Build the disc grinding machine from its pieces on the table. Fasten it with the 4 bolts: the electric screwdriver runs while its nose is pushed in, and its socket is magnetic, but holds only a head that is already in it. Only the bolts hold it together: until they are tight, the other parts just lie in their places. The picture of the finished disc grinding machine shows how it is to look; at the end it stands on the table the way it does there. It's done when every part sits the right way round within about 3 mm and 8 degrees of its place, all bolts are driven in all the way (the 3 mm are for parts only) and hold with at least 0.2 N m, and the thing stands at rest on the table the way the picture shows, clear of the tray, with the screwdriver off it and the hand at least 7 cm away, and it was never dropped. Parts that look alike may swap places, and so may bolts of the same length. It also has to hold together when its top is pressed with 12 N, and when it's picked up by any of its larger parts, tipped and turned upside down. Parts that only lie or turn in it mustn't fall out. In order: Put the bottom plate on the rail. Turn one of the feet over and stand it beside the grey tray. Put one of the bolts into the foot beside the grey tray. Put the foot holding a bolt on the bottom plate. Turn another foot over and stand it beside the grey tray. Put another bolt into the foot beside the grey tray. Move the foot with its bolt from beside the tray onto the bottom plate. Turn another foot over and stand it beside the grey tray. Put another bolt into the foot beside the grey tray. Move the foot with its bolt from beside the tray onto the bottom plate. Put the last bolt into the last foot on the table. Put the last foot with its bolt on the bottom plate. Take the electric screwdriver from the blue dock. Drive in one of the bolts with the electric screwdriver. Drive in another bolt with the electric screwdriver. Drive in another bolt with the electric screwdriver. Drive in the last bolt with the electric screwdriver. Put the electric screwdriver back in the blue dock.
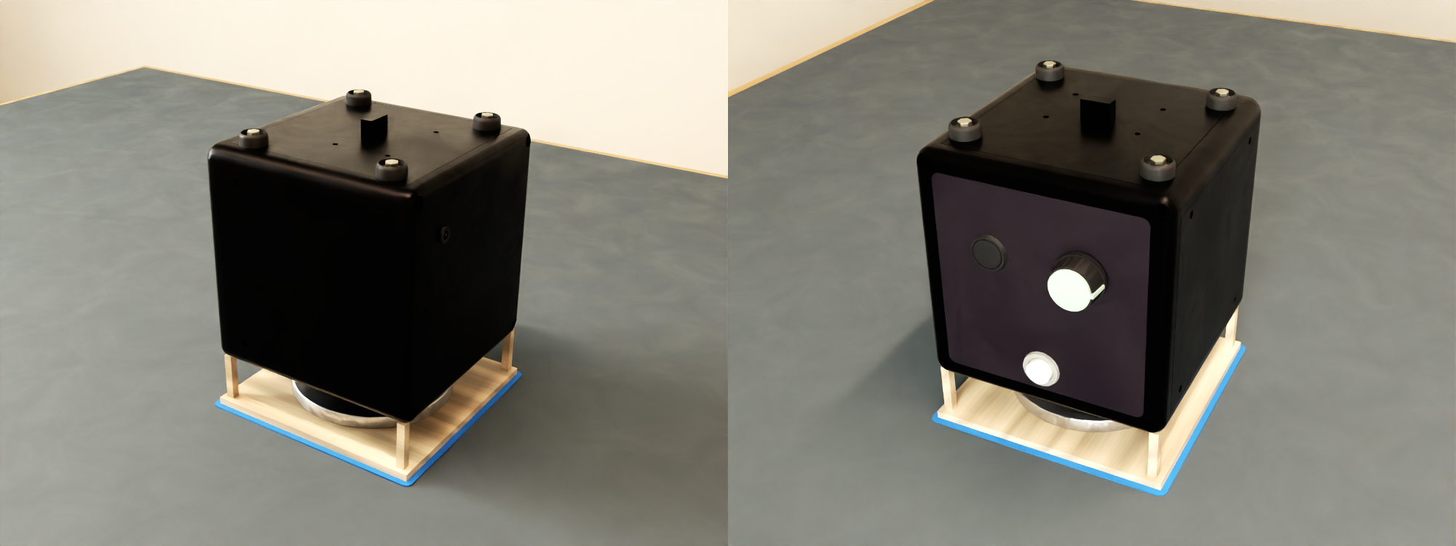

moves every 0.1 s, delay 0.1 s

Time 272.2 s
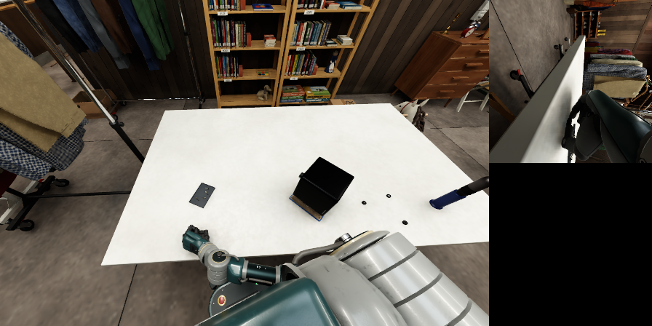C552 R452676302493561579400493497005t517531606i518559608m506544571r491540563l478539557e560635253 E478552

R500488499
R500492499
hold
hold
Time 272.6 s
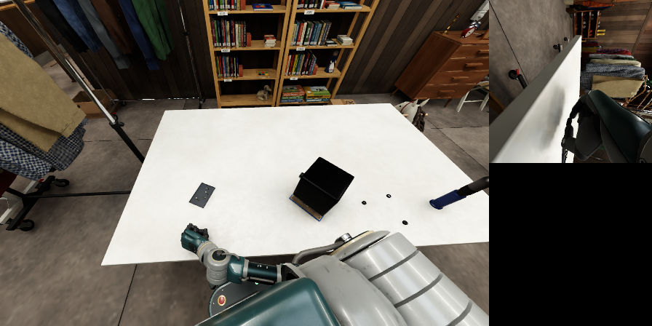C552 R452672302493561579400493497005t517531606i518559608m506544570r490541562l478539556e560634254 E478552

R499500499
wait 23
R500497501498501500500
R503491505493502500500
R505485510488503500500
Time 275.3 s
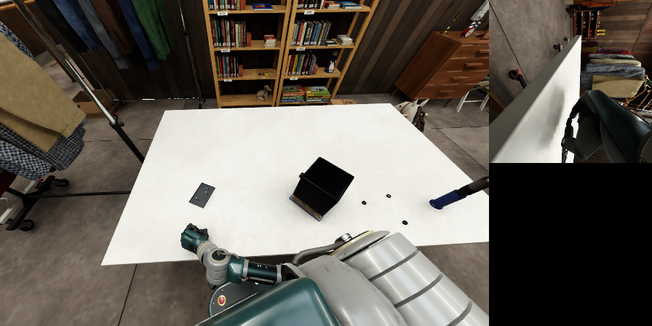C552 R452671302494562578400493497005t517531606i518559608m506544570r490541562l478539556e560634254 E478552

R507482513484504500500t500501499i501497499
R508482514483504500500
R508483514482504500500
R509484516482504501500i500498499
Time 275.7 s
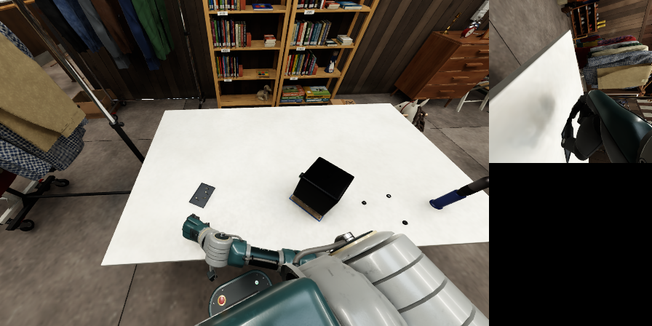C552 R456665307497577564400493504005t517531606i519559608m506544570r490541562l478539556e562633263 E478552

R510486516482504501500
R511489517482504501500
R511490518482505502500
R512492519482505503500
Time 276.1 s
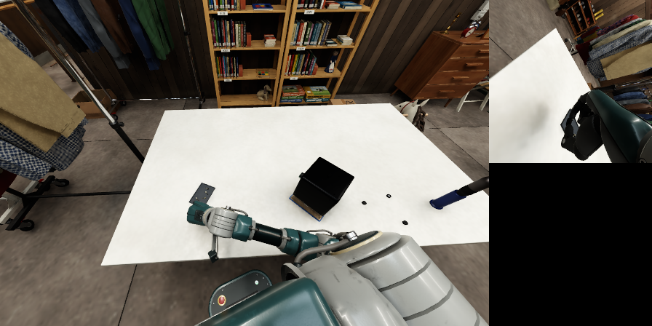C552 R460660313499591541401493512005t517531606i518559608m506544570r490541562l478539556e563630274 E478552

R512494520482504503500
R513497521482504503500
R513499521482504503500
R513501521482505504500
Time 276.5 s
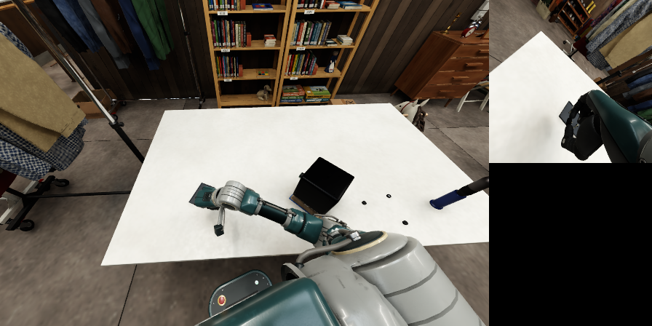C552 R465658321496599517402493520005t517531606i518559608m506544570r490541562l478539556e566626283 E478552

R513502521482505505500
R513504519483504505500
R513506519483504505500
R512509518483504505500
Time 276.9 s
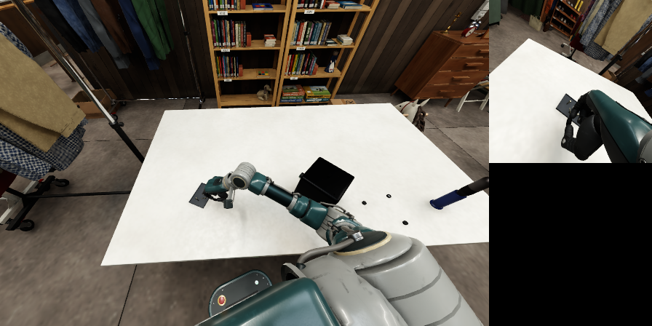C552 R471659329490599491404493528005t517531606i518559608m506544570r490541562l478539556e569622288 E478552

R511512517483505506500
R510515515483505506500
R509518513483504506500
R507520512484504507500
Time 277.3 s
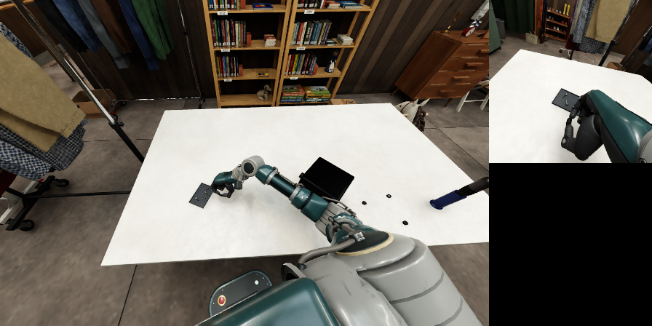C552 R475664336481592467407493536005t517531606i518559608m506544570r490541562l478539556e569621290 E478552

R507522512485505507500
R507521510486504506500
R505517506488503506500
R503513502492503504500
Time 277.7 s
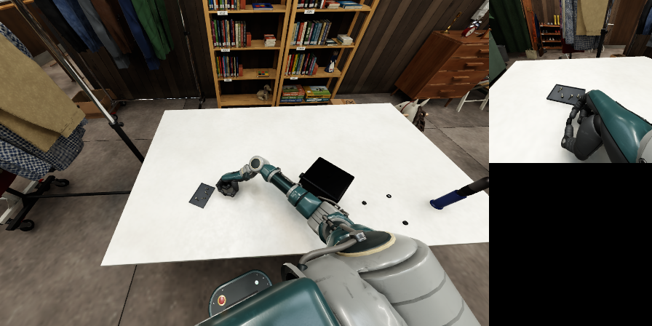C552 R478672340469580449410493543005t517531606i518559608m506544570r490541562l478539556e563623292 E478552

R501509500496502502500
R500506499
hold
Rt500501500
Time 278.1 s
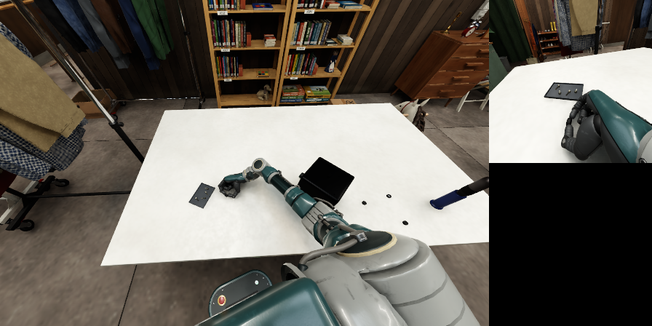C552 R479676341464574443412493546005t517531606i518559608m506544570r490541562l478539556e560623292 E478552

Rt499500500i500499500
Rt500499500i500501500
Rt500498500i500502500
Rt500497500i500503500
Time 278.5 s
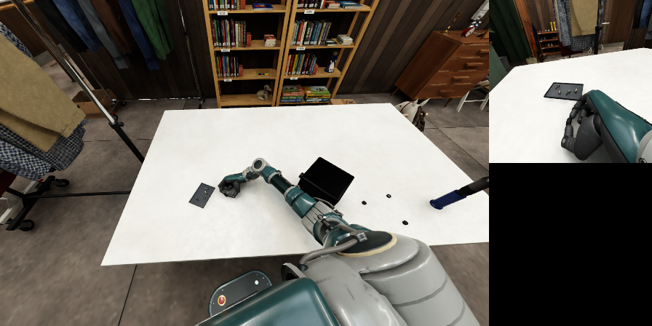C552 R479676341464574443412493546006t517531606i518559608m506544570r490541562l478539556e560624292 E478552

Rt499496501i499503500
Rt499494501i499508500m500500501r500500501l500500501
Rt500497500m500500503r500500502l500500502
Rm500500502l500500503
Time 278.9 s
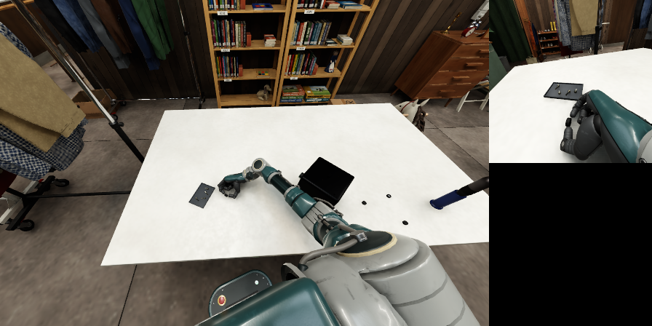C552 R479676341464575444412493546012t517526607i518564608m506544570r490541562l479539556e560624292 E478552

Rm500500503r500500502l500500503
Rt500501500l500500503
Rl500500503
Rr500499501l500500503
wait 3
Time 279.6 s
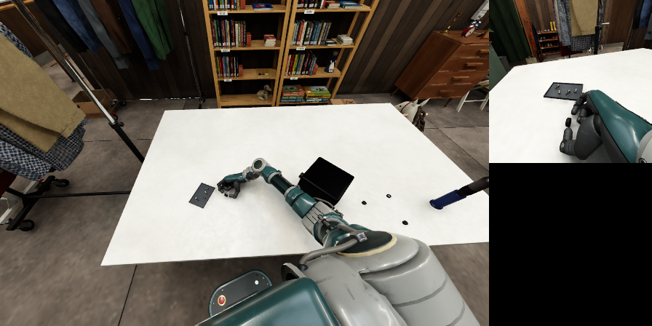C552 R479676341464575444412493546015t517525607i517569608m506543574r490540566l479539561e560624292 E478552

hold
Rl500501501
hold
Rl500501500
hold
hold
Rl499500500
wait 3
R499501498501499498500
R499500498506500496500
R499499497511500494500
R499498497514501493500l500500499
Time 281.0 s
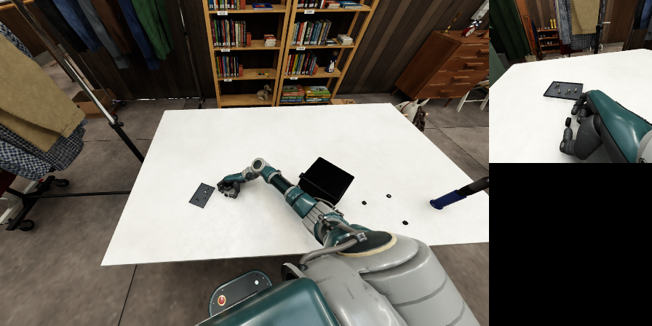C552 R479676341466576445411493546015t517526607i517569608m506543574r490540566l478539560e561623291 E478552

R499498497516501492500l501500499
R498498498517501491500
R498498498517501491500
R498498498517502492500
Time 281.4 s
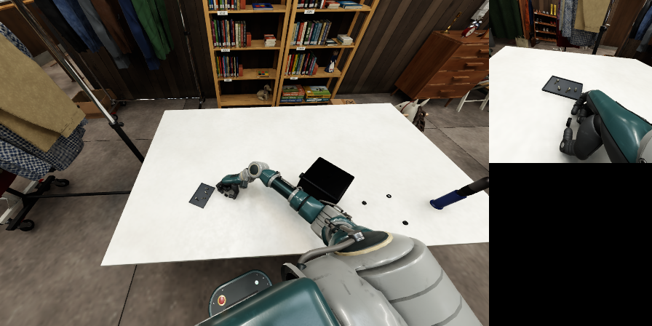C552 R479677341476591466411494546015t517526607i517569608m506543574r490540566l479539559e567623288 E478552

R499499497517502492500
R499499497517501491500
R499499498517501491500
R499499498517501492500
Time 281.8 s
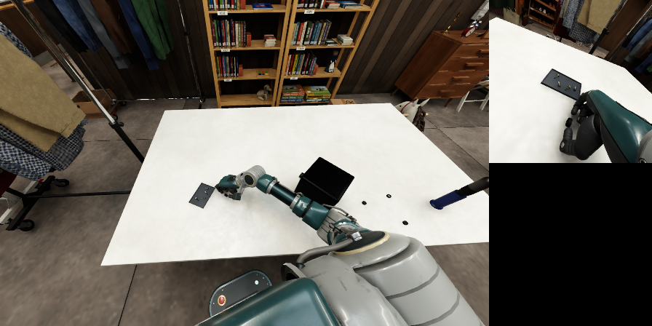C552 R479676342488599490411493546015t517526607i517569608m506543574r490540566l479539559e570623285 E478552

R499499497517501492500
R499499497517501491500
R499500497517502491500
R499500498517502491500
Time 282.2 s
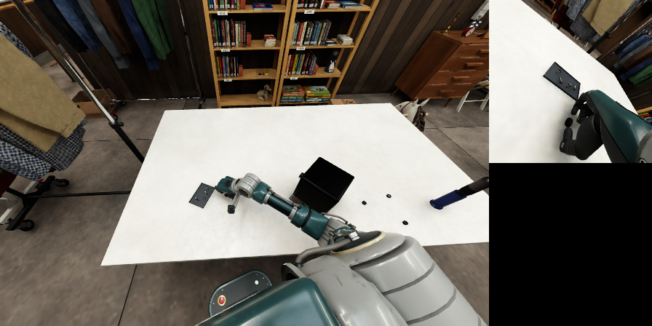C552 R479676342500599515411493546015t517526607i517569608m506543574r490540566l479539559e569626279 E478552

R499500498517501491500
R499499498517501491500
R499500498517501491500
R499500497517501491500
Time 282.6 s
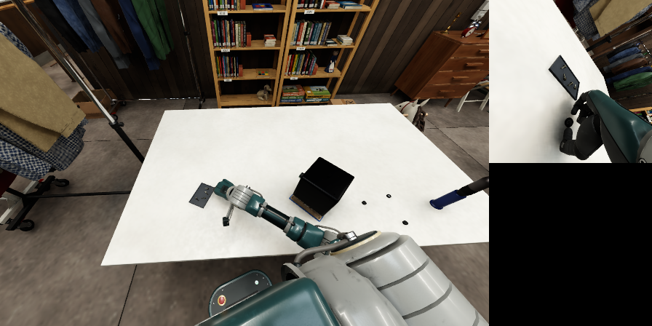C552 R480676343512592538411493546015t517526607i517569608m506543574r490540566l479539559e565630272 E478552

R499500498517501491500
R499501498517502491500
R498501498517502491500
R498500497517501492500
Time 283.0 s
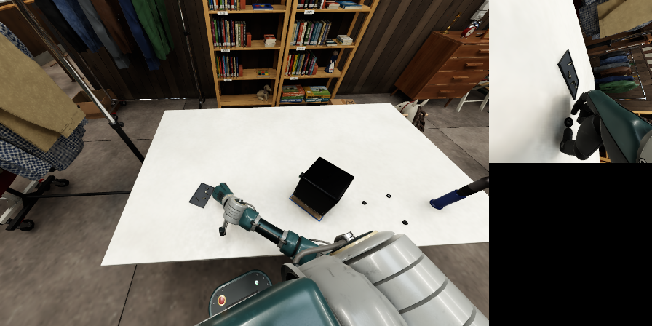C552 R480675343524578558412493546015t517526607i517569608m506543574r490540566l479539559e560634263 E478552

R499500498515501493500
R500501498511501494500
R499500499508500496500
R499500499505500498500
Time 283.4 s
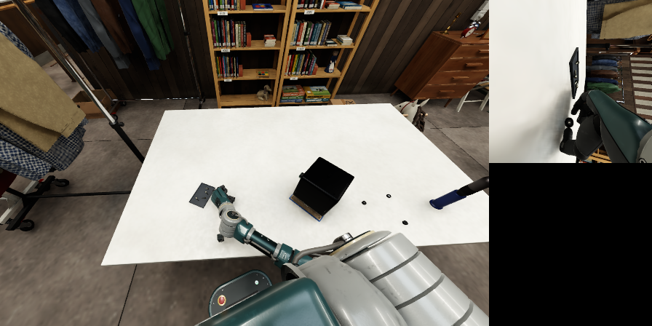C552 R480675343533561572412493546015t517526607i517569608m506543574r490540566l479539559e556635256 E478552

hold
R500500499501500499500
hold
Rt500505500i500495500
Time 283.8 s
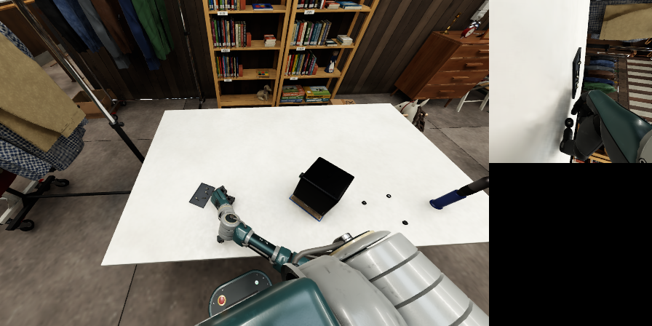C552 R480675343534557575411493546015t517526607i517569608m506543574r490540566l479539559e555636254 E478552

hold
Ri500495500
Ri501495500
Ri501495500
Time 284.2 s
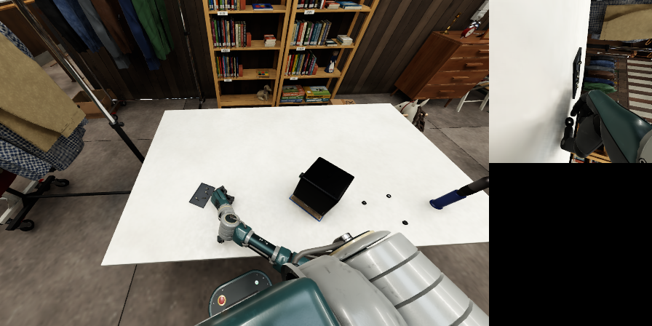C552 R480675343534557575411493546009t517530607i517564608m506543574r490540566l479539559e555636254 E478552

Rt501501500i501495500
Rt501503500i501495500
Rt501500499i500498499
Rt500500499m500500498r500500498l500500499
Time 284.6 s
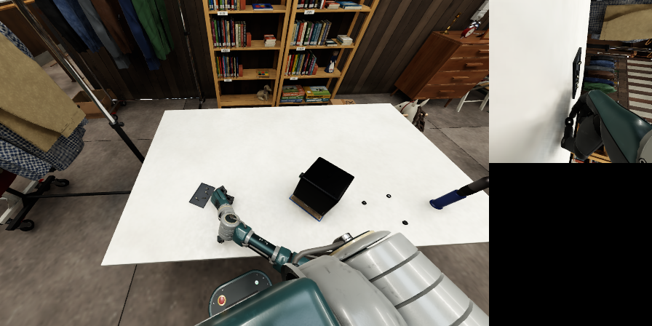C552 R480675343534557575411493546006t517531607i519560609m506543574r490540566l479539559e555636254 E478552

Rm500500497l500500498
Rt500503499i500498499r500500497
Rm500500498r500501498l500500498
R500498499497500501500
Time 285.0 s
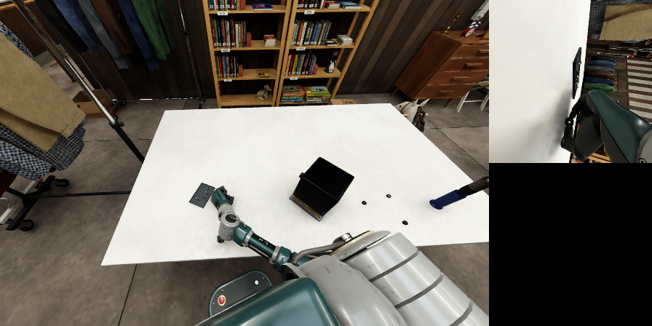C552 R480675343534557575411493546006t518531606i518559608m506544571r490540564l479539558e555636254 E478552

R500495499493500504500t500501499m500500499r500501499
R500494500489499506500
R499493500485499508500
R499494500483499509500e513493522
